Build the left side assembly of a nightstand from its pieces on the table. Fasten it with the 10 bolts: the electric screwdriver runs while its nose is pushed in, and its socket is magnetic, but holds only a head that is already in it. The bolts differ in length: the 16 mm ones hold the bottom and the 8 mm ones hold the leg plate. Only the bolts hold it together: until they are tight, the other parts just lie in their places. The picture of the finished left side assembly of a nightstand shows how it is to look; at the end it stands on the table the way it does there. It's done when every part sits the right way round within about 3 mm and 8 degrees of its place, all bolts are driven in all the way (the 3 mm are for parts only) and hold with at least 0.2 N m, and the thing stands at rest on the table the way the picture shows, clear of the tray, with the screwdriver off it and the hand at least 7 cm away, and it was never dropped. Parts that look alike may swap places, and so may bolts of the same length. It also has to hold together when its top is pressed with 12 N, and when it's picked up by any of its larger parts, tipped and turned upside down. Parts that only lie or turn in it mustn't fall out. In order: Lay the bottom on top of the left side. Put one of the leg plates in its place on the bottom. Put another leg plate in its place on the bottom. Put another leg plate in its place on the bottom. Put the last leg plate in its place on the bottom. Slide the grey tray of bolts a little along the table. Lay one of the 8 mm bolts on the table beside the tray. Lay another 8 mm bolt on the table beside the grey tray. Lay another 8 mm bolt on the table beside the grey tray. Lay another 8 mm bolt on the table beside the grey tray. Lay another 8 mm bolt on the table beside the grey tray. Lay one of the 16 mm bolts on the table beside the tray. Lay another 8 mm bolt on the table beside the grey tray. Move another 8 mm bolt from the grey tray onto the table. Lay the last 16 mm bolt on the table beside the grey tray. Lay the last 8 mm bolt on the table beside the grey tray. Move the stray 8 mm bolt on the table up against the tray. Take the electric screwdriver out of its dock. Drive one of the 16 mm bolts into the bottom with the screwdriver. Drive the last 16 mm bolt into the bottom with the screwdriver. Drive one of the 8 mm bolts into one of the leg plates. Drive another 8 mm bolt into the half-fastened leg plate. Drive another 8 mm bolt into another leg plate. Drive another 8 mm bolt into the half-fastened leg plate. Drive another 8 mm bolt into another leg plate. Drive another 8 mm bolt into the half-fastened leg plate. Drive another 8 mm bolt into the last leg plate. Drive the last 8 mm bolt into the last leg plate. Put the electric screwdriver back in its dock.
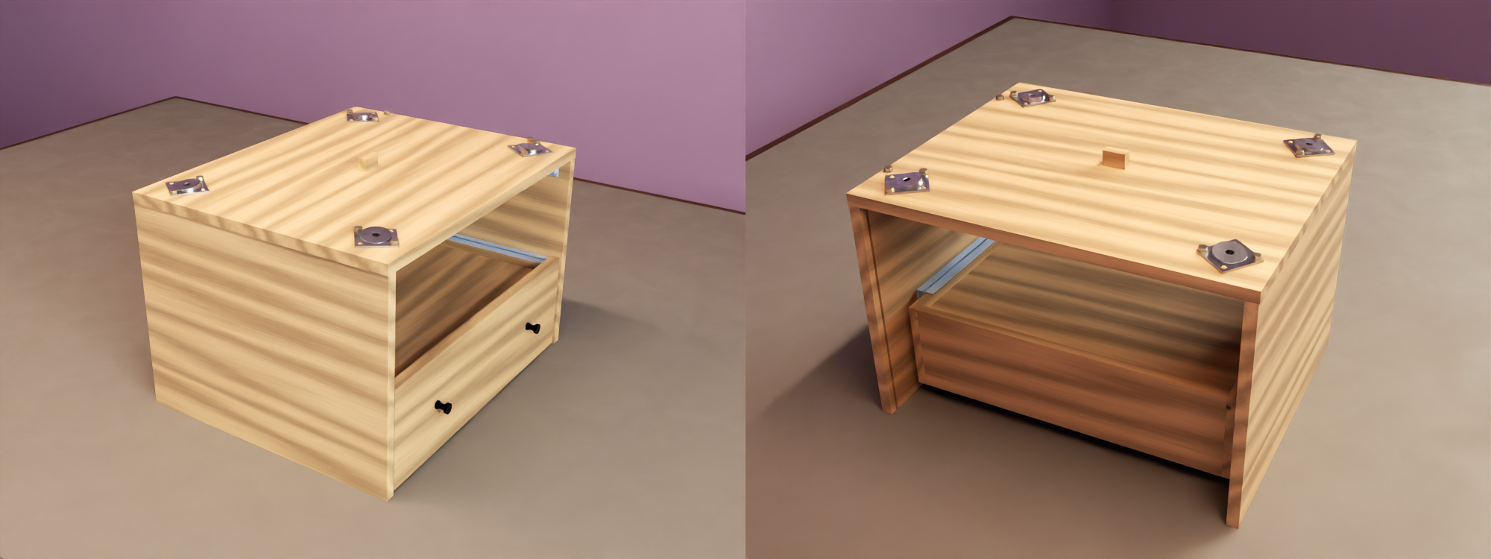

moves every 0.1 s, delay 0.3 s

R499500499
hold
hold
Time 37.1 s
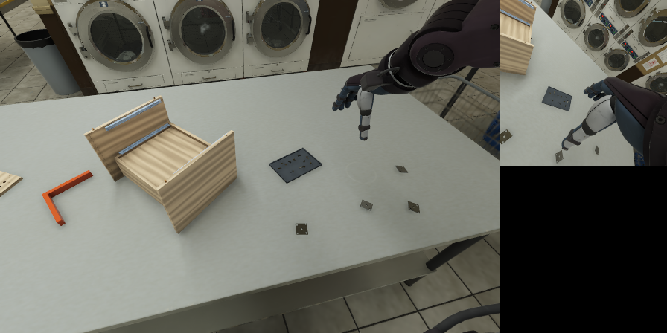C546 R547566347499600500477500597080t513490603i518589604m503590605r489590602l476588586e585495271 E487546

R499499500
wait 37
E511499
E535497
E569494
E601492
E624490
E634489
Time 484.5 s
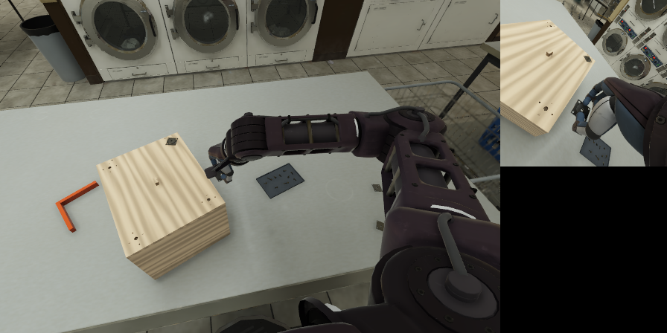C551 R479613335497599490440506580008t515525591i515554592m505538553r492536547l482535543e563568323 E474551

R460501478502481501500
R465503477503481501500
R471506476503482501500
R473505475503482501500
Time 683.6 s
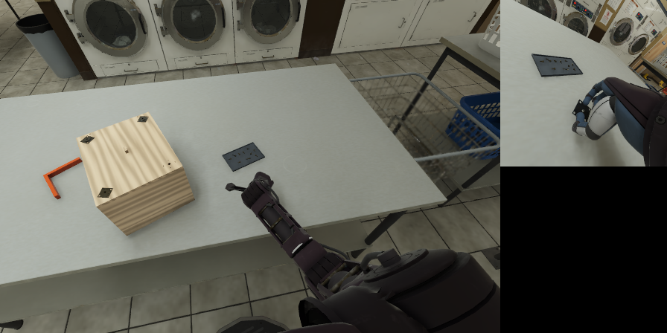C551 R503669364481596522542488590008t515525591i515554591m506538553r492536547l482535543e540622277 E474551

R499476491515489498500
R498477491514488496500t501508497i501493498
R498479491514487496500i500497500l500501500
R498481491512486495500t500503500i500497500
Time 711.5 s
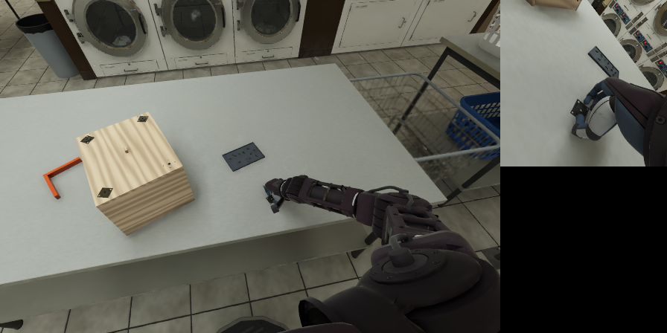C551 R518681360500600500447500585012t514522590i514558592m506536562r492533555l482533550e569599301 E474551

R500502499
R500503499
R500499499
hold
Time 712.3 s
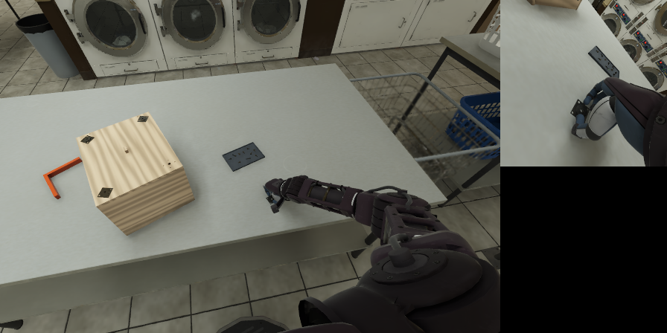C551 R518681360500600500447500585012t514522590i514557592m506536562r492533555l482533550e569599301 E474551

hold
hold
hold
Ri500501500
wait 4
Rt501500501
hold
R499501499t500502501i500498500
R499502499t500502499i500498499
R499503499t501505498i501496498m500500499r500501499l500500499
Ri501496498m500500498r500500498l500500498
Ri501495498m500500497r500500497
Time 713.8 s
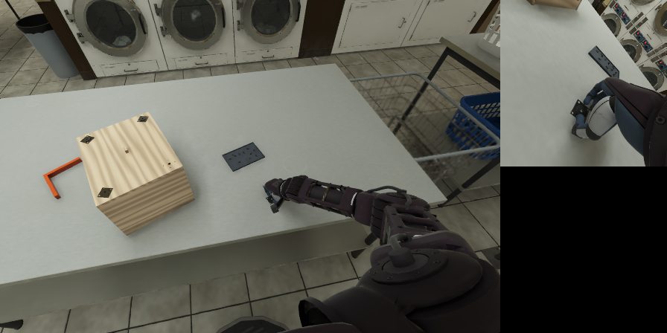C551 R518682360500600500447500585011t514522591i514557592m506536562r492533555l482533550e568599302 E474551

Rt501505499i501494498m500500497l501500498
Rt501506499m500500497r500500498l501500498
Rt501507499i501493498r500500498
R499503499t501508498i501492497m500500498l500500498
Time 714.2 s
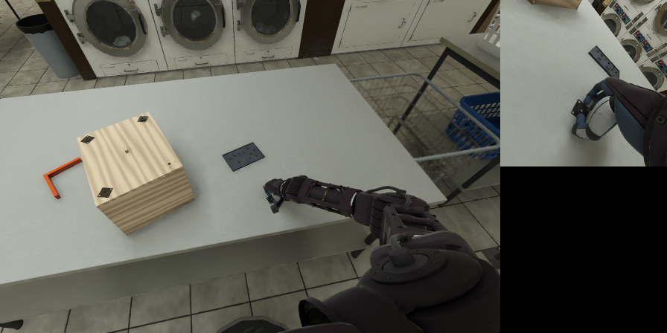C551 R518682360500600500447500585011t514523590i515557591m506536560r492534553l482533548e568599302 E474551

Rm500500498r500501498
Rt501509498i502491497m500500498l500501498
Rt501510497i502490496m500501498r500501498
R499502499
Rm500501498r500501498l500501499
R499503499l500501499
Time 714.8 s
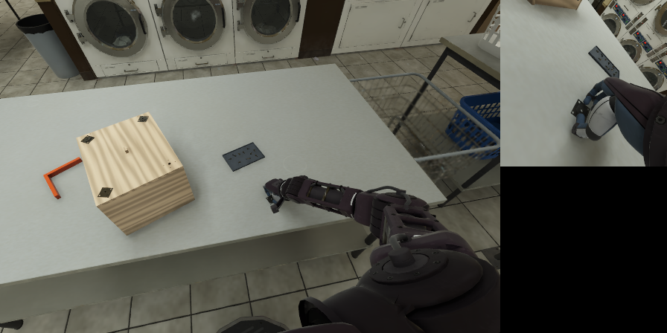C551 R518682361500600500447500585011t514523590i515556591m506536555r492534550l482534545e568599302 E474551

Rl500501499
Rr499501499
Rl500500499
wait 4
Re497512489
hold
R499502499t501509498i501492497
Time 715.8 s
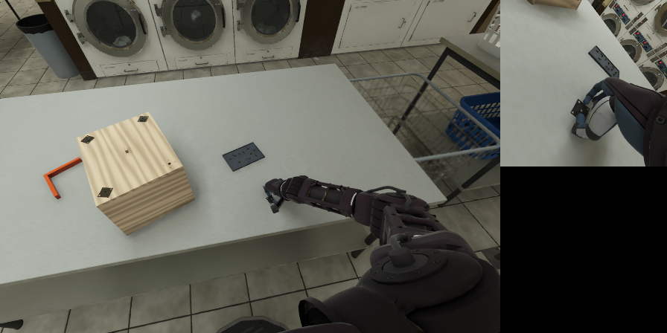C551 R518682361500600500447500585011t515523590i515556591m506538553r491536547l482535543e568599302 E474551

R502495501t500503499i500496499
R506485503t500499500i500499500
R507485503t500499500i500500499
R503492500
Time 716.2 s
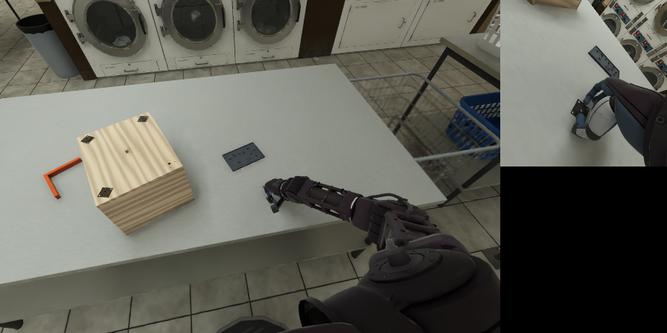C551 R518682361500600500447500585011t515523590i515556592m506538553r491536547l482535543e568602299 E474551

Ri500501500m500500501r500500501l500500501
Rm500499504r500499504l500499503
R499500500m500499506r500499503l501498503
Rm500499506r500499505l500499503
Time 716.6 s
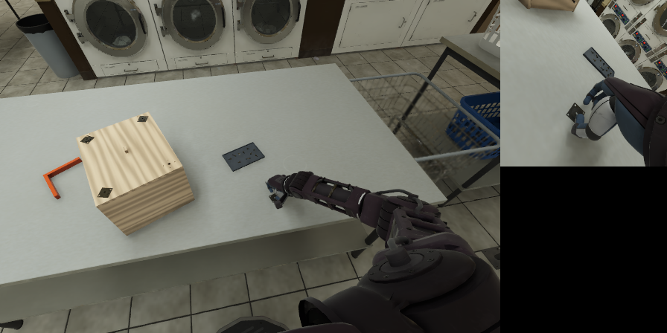C551 R520677361500600500447500584012t515522590i515556591m506538553r491536547l482535543e571599299 E474551

Rm500500505r500500503l500500503
Rr500501503
Rr500500502
Rl500500501
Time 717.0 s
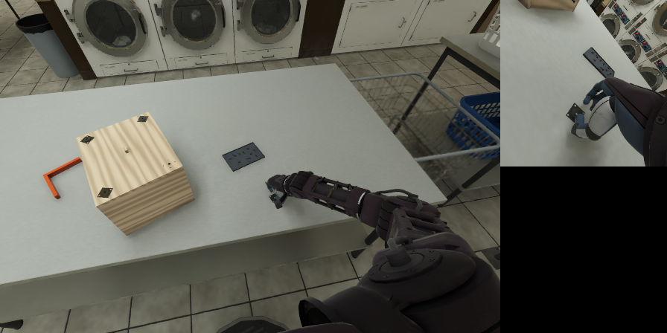C551 R520677361500600500447500585012t515522590i515557591m506536560r491535552l482533546e571599299 E474551

hold
Rr500499501l501499502
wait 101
R499495499
R499482499
R500473499
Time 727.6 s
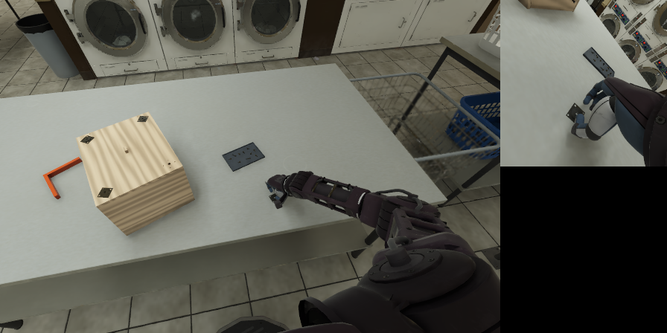C551 R520677361500600500447500585012t515522590i515557591m506537562r491534555l482533550e571599299 E474551

R500481499
hold
R499499499
hold
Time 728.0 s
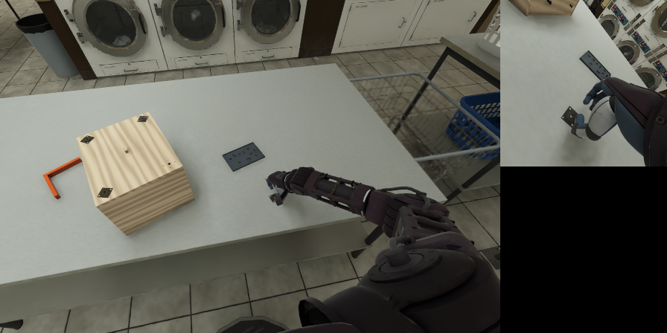C551 R520671361500600500447500585012t515522590i515557591m506537562r491534555l482533550e574596299 E474551

hold
R499500499
B502501500
B510504500
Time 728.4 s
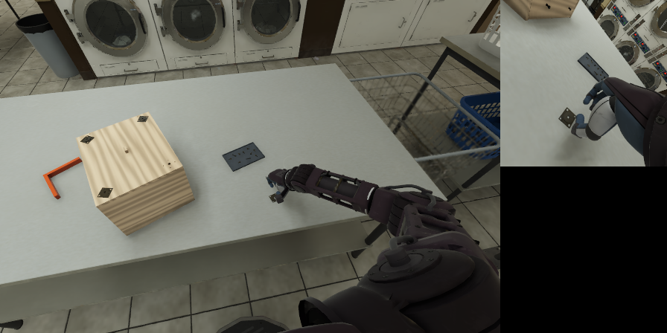C551 R520669361500600500447500585012t515522590i515557591m506537562r491534555l482533550e575595299 E474551

B523508500
B537513500
B547517500
B553519500
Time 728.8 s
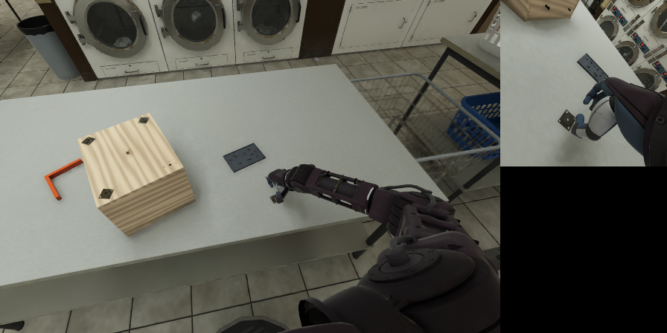C551 R519669362500600500447500585012t515522590i515557591m506537562r491534555l482533550e575596300 E474551

B555520501
B554519501
B549518500
B540515500
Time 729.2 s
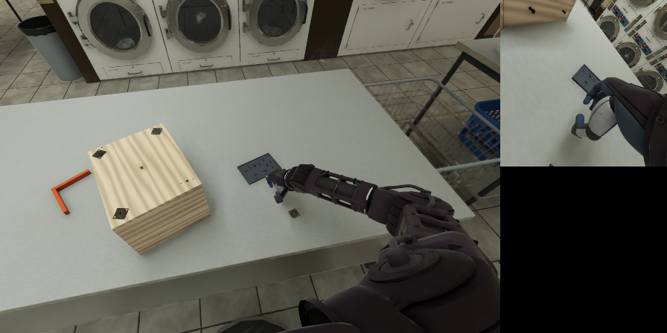C551 R520669361500600500447500585012t515522590i515557591m506537562r491534555l482533550e578596297 E474551

B529510500
B516505500
hold
hold
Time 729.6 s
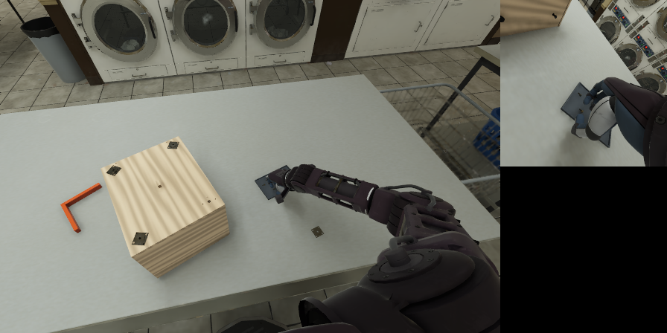C552 R520670361500600499447501585012t515522590i515557591m506537562r491534555l482533550e578595297 E474551

hold
hold
hold
hold
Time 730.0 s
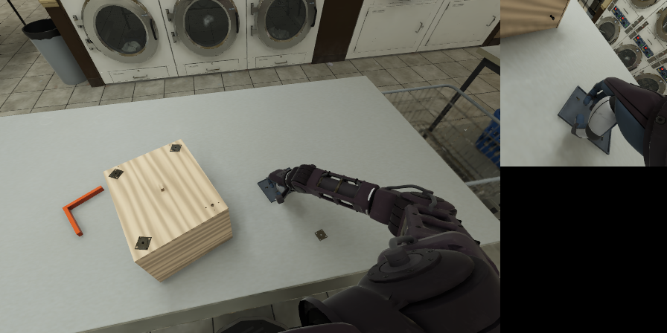C551 R520669361500600500447500585012t515522590i515557591m506537562r491534555l482533550e575595299 E474551

hold
hold
hold
hold
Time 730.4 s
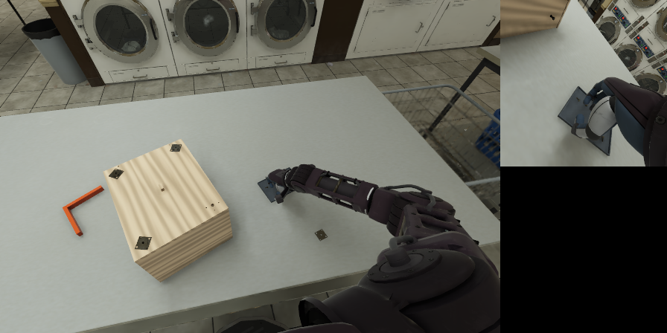C551 R520669361500600500447500585012t515522590i515557591m506537562r491534555l482533550e575596299 E474551

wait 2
R506500494
R519502482500501500500
R530503472500502500500
R534503468500503500500
R533503469500503500500
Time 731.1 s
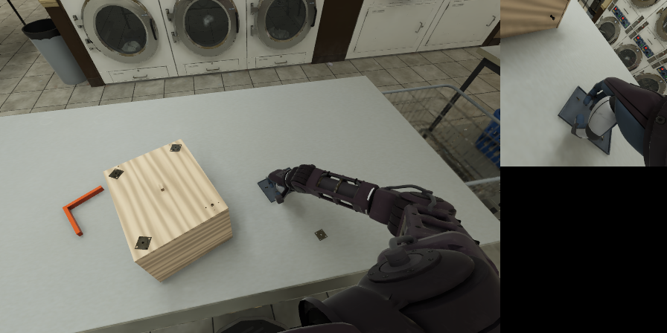C551 R521670360500600500447500585012t515522590i515557591m506537562r491534555l482533550e576595299 E474551

R533504470500502500500
R533505470500502500500
R534505469500503500500
R533504469500503500500
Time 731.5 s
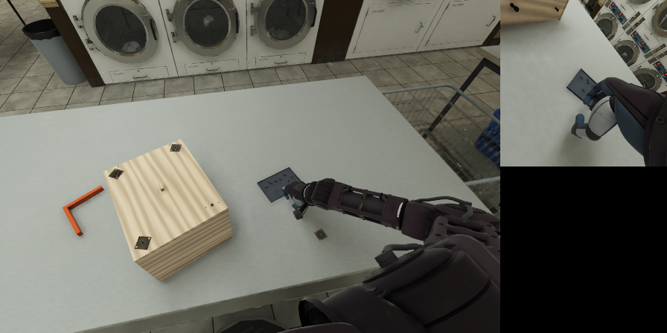C551 R534671349500600500450500587012t515522590i515557591m506537562r491534555l482533550e587591290 E474551

R532503469500502500500
R528505473500502500500
R519509482
R510510490
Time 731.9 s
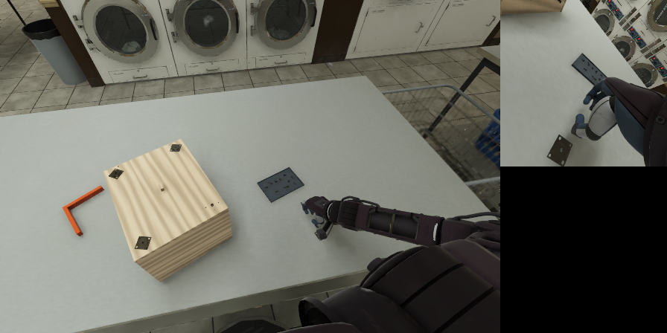C551 R548673336499600500453500588012t515522590i515557591m506537562r491534555l482533550e596585279 E474551

R503506496
hold
hold
hold
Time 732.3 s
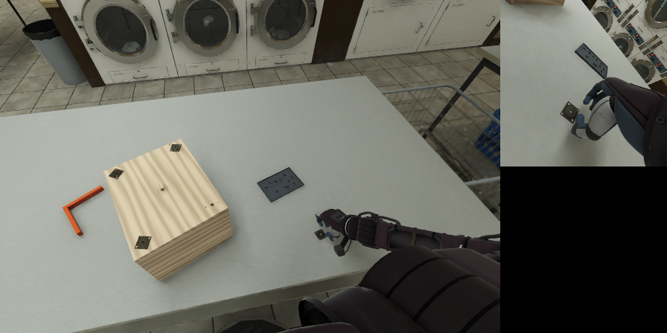C551 R557676328499600500455499589012t515522590i515557591m506537562r491534555l482533550e599584272 E474551

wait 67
R499500500
R497502499
R496503499
R495504498500501500500
R495504498
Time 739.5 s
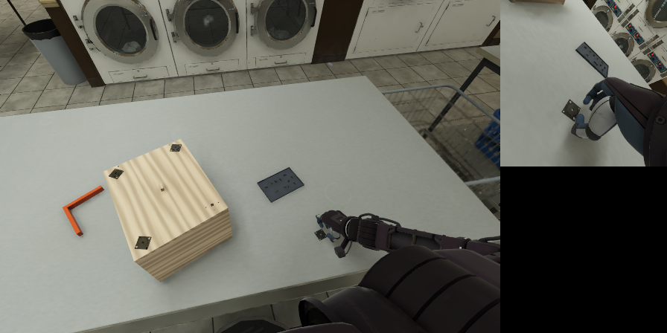C551 R558676328499600500455500589012t515522590i515557591m506537562r491534555l482533550e599585271 E474551

R495504498
R497504499
R498504500
R498504500
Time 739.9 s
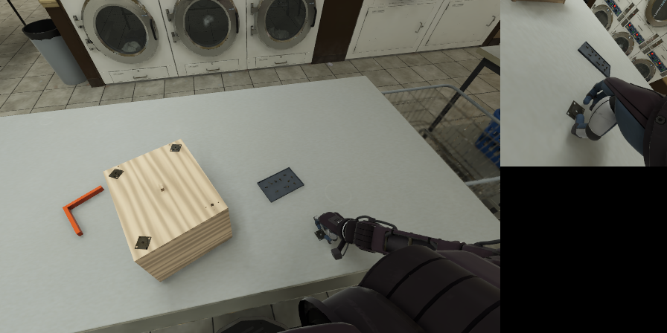C551 R556678327499600500455499590012t515522590i515557591m506537562r491534555l482533550e598587271 E474551

R499504500
R499503500
R499502500
R499502500
